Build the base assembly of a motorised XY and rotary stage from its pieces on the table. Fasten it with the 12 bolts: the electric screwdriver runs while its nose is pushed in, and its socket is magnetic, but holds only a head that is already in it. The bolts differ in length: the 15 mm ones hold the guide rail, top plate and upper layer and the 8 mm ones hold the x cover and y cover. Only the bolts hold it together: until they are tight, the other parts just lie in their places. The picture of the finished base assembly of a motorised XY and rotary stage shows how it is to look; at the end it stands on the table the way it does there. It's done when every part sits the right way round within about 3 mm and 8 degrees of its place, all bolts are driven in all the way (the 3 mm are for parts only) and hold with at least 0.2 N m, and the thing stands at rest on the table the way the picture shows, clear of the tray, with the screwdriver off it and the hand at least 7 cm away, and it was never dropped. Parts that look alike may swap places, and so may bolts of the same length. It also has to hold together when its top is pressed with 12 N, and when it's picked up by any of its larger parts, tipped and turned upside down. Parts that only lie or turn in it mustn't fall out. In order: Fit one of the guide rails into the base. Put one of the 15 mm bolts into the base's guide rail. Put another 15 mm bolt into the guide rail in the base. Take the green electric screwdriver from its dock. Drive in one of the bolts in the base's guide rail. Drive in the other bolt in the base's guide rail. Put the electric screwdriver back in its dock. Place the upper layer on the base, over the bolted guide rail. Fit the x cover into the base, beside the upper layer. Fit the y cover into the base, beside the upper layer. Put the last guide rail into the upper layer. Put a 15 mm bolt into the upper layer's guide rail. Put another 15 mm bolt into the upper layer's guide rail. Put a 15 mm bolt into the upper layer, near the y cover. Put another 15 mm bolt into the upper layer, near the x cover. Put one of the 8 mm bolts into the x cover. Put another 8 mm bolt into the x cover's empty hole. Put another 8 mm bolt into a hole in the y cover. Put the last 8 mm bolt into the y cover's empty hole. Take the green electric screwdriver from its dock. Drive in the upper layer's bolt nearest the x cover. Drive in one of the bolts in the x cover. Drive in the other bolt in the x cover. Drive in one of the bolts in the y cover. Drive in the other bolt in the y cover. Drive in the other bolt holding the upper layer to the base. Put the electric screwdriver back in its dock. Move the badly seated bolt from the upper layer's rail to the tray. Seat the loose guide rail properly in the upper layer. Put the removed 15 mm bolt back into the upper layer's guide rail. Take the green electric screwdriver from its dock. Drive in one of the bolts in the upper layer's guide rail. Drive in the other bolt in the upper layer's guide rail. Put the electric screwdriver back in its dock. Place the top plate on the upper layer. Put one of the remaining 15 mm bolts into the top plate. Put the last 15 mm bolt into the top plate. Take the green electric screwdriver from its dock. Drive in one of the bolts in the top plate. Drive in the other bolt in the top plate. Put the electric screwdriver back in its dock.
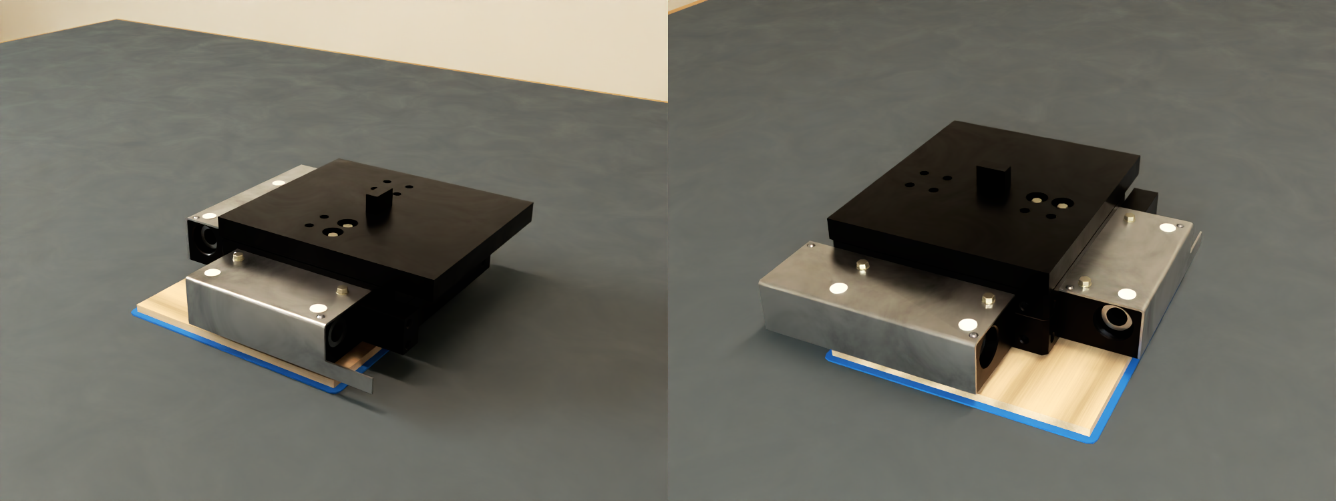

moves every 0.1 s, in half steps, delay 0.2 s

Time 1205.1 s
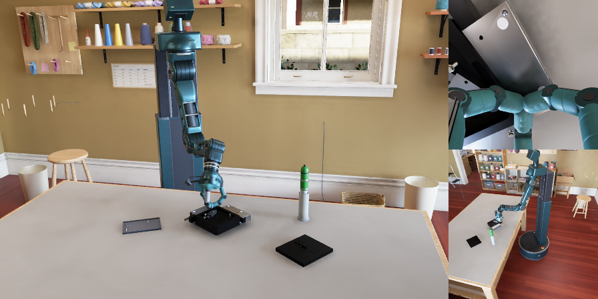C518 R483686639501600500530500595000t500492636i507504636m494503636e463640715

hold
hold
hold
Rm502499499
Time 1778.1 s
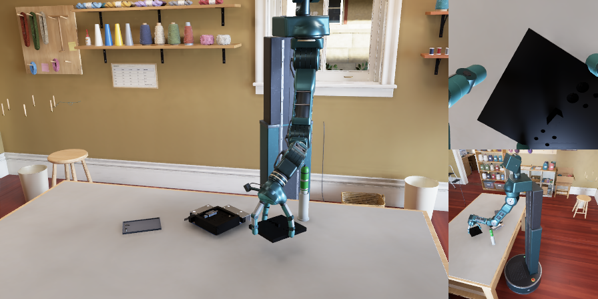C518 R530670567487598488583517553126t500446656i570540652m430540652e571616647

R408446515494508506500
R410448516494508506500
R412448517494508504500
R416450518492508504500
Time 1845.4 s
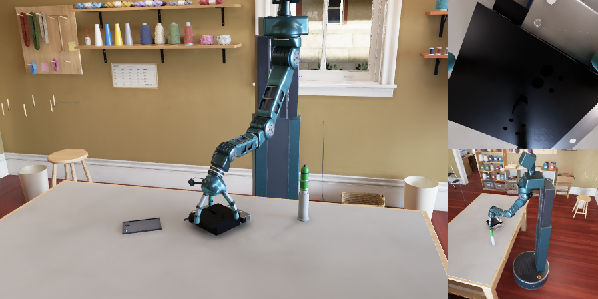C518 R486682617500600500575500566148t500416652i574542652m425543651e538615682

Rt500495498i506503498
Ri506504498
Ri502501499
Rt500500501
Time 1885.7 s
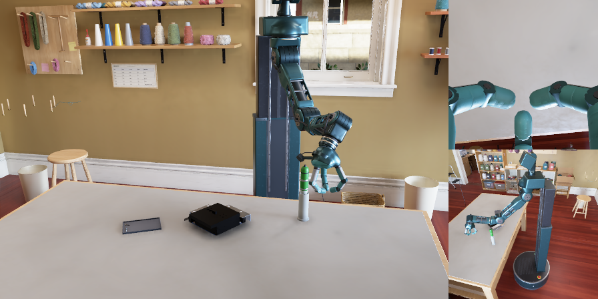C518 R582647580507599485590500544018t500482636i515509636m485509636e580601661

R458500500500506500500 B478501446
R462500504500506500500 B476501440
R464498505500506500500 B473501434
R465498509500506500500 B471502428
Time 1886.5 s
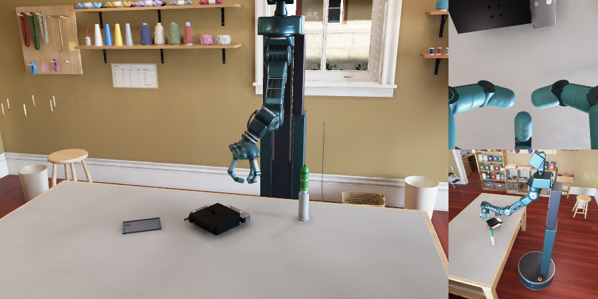C518 R512646608500599484600500502020t500482637i516509637m484509637e546601681

R486498509 B466503411
R489498509 B466503412
B465503413
B465503413
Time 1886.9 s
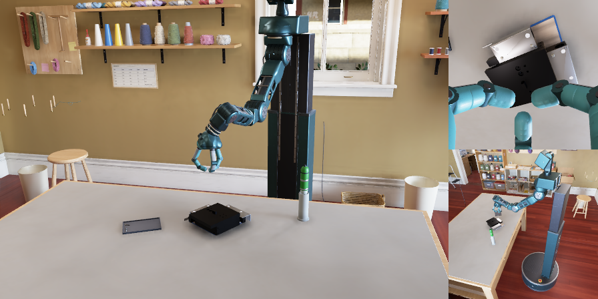C518 R478646642496599484597500475020t500482637i516509637m484509637e530601703

B466503415
R506498495 B468503418
R509500489 B470503422
R511500483501498501500 B471503426
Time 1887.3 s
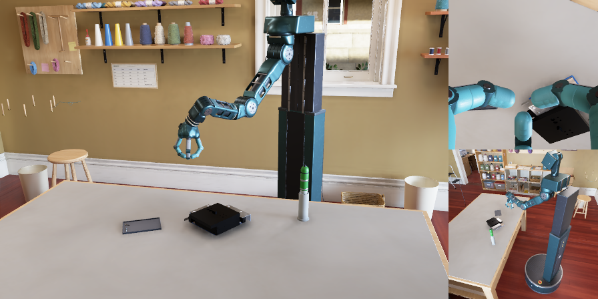C518 R456646682492599485588500452020t500482637i516509637m484509637e522601727

R513502479500496500500 B473502431
R516500477500494500500 B475502437
R516500474 B477502442
R513500473500496500500 B479502448
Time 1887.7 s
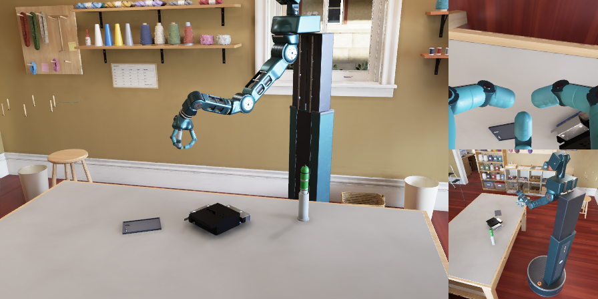C518 R447646716489599487576500435020t500482637i516509637m484509637e521601748

R514500469500494500500 B482502456
R514500465500494500500 B485501462
R515502461500494500500 B489501470
R515502458500492500500 B492501477
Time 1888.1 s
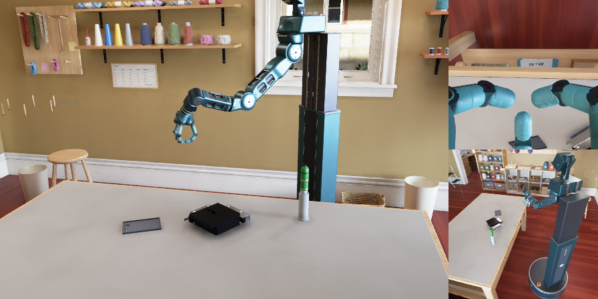C518 R447646738488599489568500427020t500482637i516509637m484509637e523601761

R514500458500492500500 B495501485
R515500459500492500500 B499501493
R515500459500492500500 B505501500
R514502460500494500500 B514501506
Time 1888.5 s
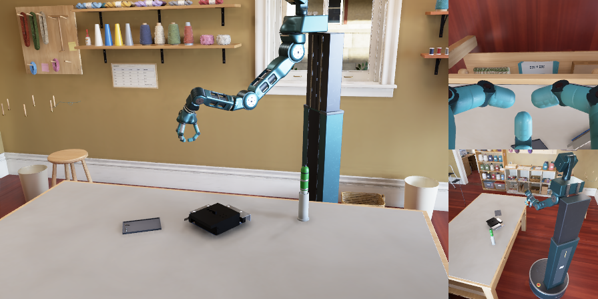C518 R450646741488599489567500426020t500482637i516509637m484509637e526601764

R512502466500494500500 B524501510
R508504471 B533501513
R503506479501496498500 B542501516
R504504482501496498500 B550501521
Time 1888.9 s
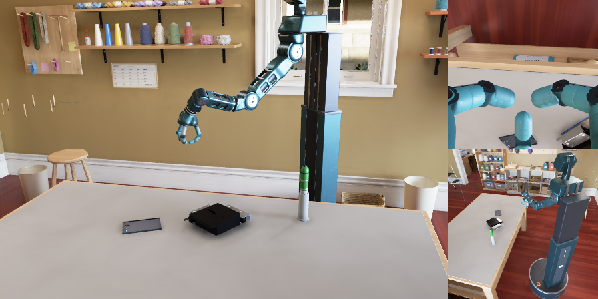C518 R451646727488598488573500431020t500482637i516509637m484509637e525601757

R507502481500494500500 B556501526
R511502479 B562501530
R511502479500496500500 B567502534
R511500481500496500500 B571502538
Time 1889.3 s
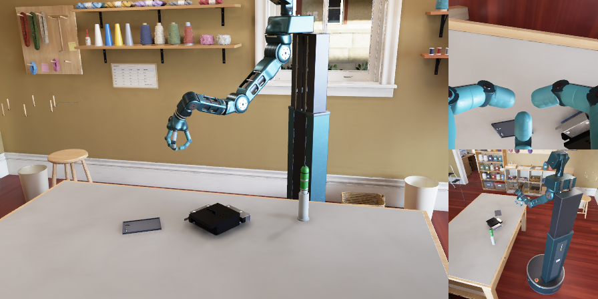C518 R440646705490599487579500439020t500482637i516509637m484509637e511600742

R509502482500496500500 B572502539
R508500488 B573502539
R506500495500498500500 B573502540
R505498496 B572502541
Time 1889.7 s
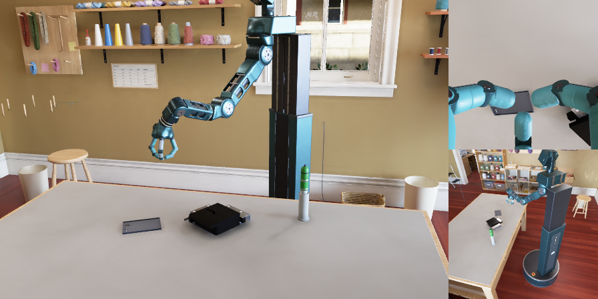C518 R428646673491599485587500451020t500482637i516509637m484509637e494601720

B569502539
R500500500 B565502538
R498500506 B560501535
R495498509500502500500 B553501530
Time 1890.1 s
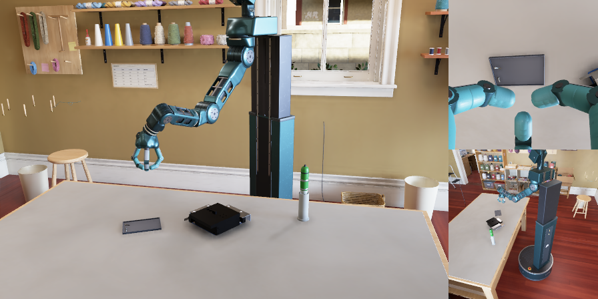C518 R418646641493599484593500462020t500482637i516509637m484509637e477601696

R490496513500504500500 B546501527
R489496514500504500500 B537501523
R487498515500504500500 B528500517
R484498518500504500500 B519500511
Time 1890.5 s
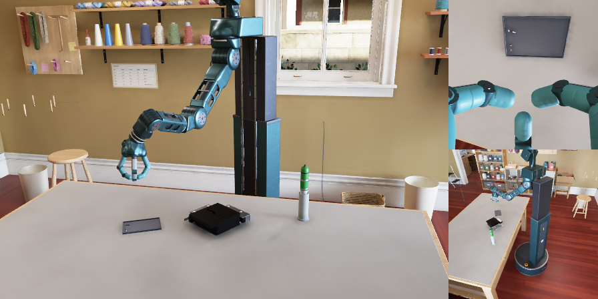C518 R411646617495599484595500470020t500482637i516509637m484509637e465600677

R479496521499506501500 B510500506
R482496522
R486498518500504500500
R494498511
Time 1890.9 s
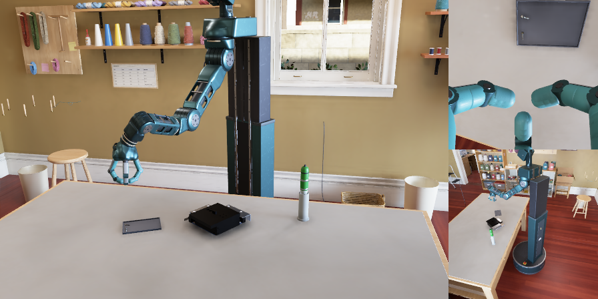C518 R405646611495599484595500470020t500482637i516509637m484509637e459600670

R495498504500502500500
hold
R497502500
R497500503
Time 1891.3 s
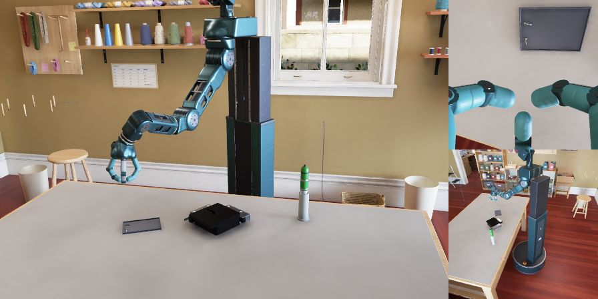C518 R403646613495599484595500468020t500482637i516509637m484509637e458601671

hold
hold
hold
hold
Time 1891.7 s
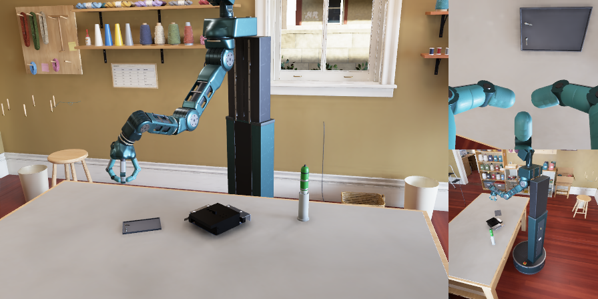C518 R403646613495599484595500468020t500482637i516509637m484509637e458601671

hold
hold
hold
hold
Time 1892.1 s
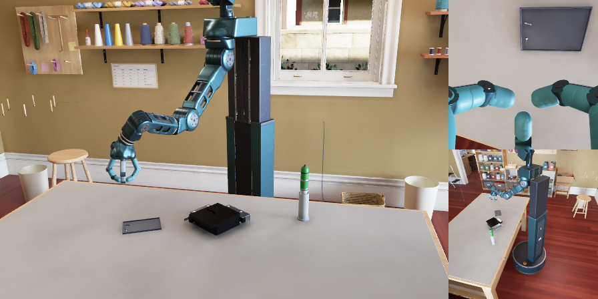C518 R403646613495599484595500468020t500482637i516509637m484509637e458601671

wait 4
R500502500
R500510500e500510500
R500524500e500524500
R500538500e500540500
R500550500e500552500
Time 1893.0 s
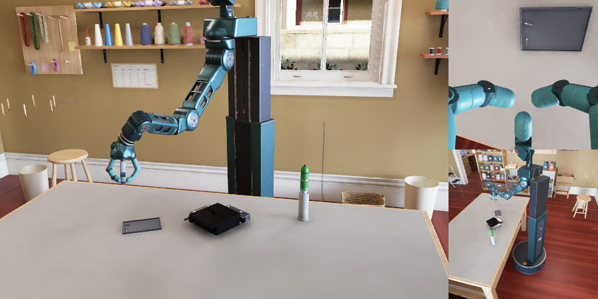C518 R403647613495599484595500468020t500482637i516509637m484509637e458601671

R500558500e500560500
R500566500e500568500
R500568500e499576498
R500570500e497584497
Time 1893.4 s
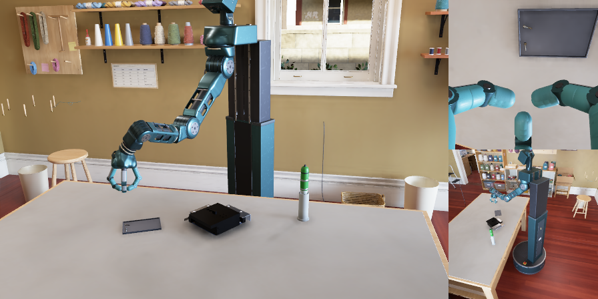C518 R403657613495599484595500468020t500482637i516509637m484509637e458610671

R500568500e496588495
R499564498e495590494
R499554498e495586491
R499542498e494578490
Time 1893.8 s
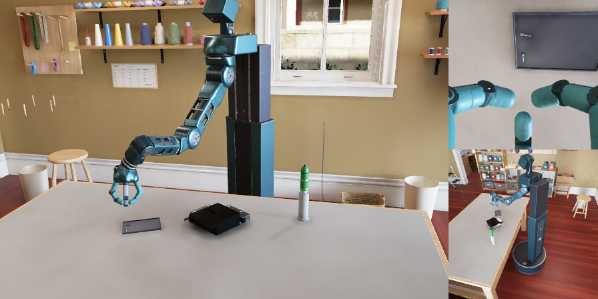C518 R403671614494598484595500468020t500482637i516509637m484509637e459622672

R499530498e494566490
R499514498e494550490
R499504498e495532491
hold
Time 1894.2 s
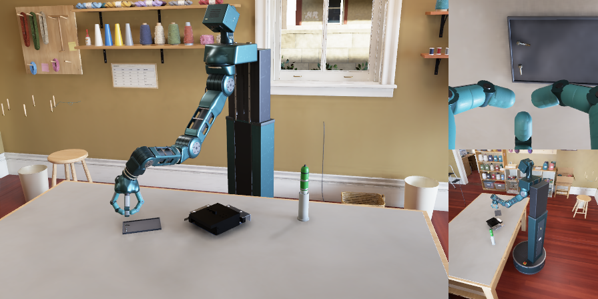C518 R403681614494598484595500468020t500482637i516509637m484509637e459632672

hold
hold
hold
hold
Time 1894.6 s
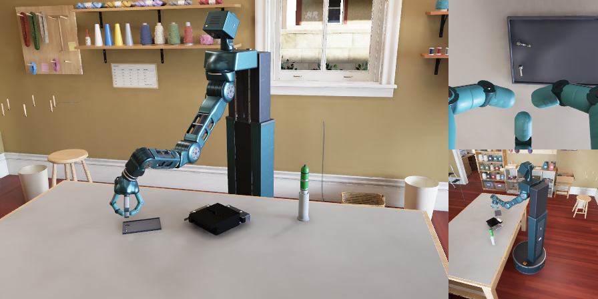C518 R403681613494599484595500468020t500482637i516509637m484509637e458636671

hold
R497506500
R491516502
R487528503500502500500
R486538505
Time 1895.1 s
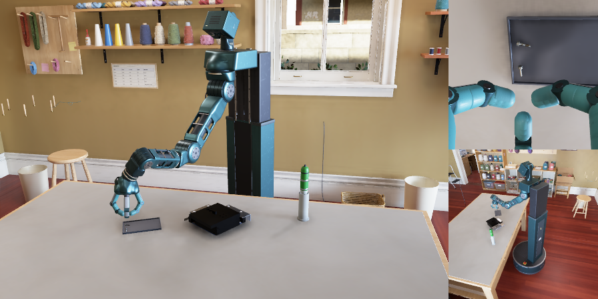C518 R403681613495599484595500468020t500482637i516509637m484509637e458636671

R489542502
R494538502
R498526501
R498514501
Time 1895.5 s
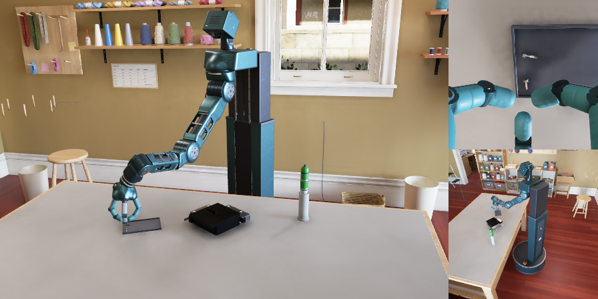C518 R400688614495599485594500467020t500482637i516509637m484509637e457635672

hold
hold
hold
hold
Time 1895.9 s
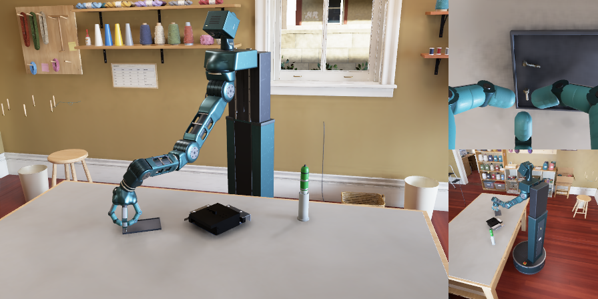C518 R399692614494599484594500467020t500482637i516509637m484509637e457635672

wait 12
Rt500503500i498499500m502499500
R501504502498496501500t500502499i499499499m501499499
R503508503498490501500t500503498i496498497m504498497
R503512503500488500500t500503498i495497497m505497497
R501512502499492498500m504498498
R501514502
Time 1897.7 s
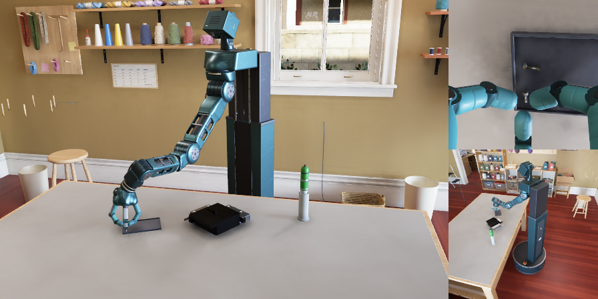C518 R400693614495598484596501471014t500484635i514508635m487508635e458637673

R501512502t500502500m501499500
R500508500
Ri499499500m501499500
Rt500502500m502499500
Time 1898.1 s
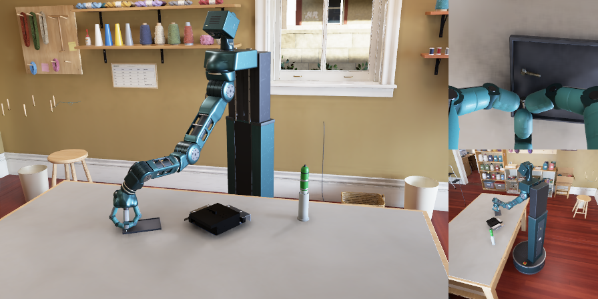C518 R400695615496598483596500474008t500487635i510506634m490506634e458638674

Ri498499500
Rt500499502i502501503m498501503
hold
R500502500t500498501
Rt500498501
R500504500
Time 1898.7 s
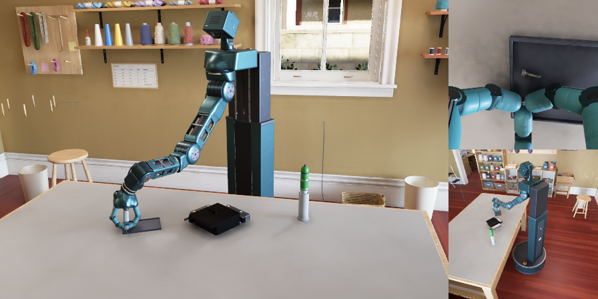C518 R400696615496598483596500474007t500488636i510506636m490506636e458638674

R500506500t500498501
hold
Rt500503502i496498500m504498500
Rt500503502
Rt500503502i495497500m505497500
Rt500499501i499500500m504497500
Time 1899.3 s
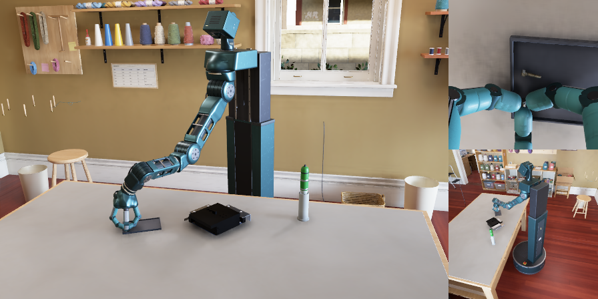C518 R400696614495598483596500474005t500490636i510506637m490506637e458638674

Rt500500499i498499498m501500499
R501508502t500502498i496497496m502499498
Rt500503498i495497496m503498497
hold
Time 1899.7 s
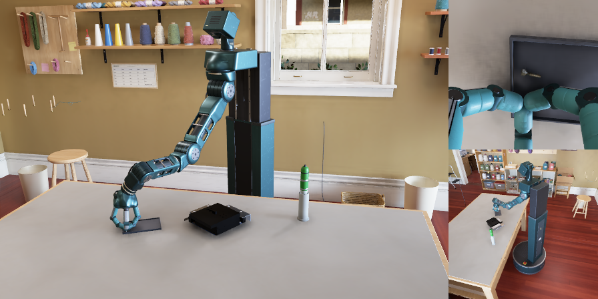C518 R400696614495598483596500474001t500490636i509505637m493504636e458638674

hold
Rm502499499
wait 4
R500500500
R502494499
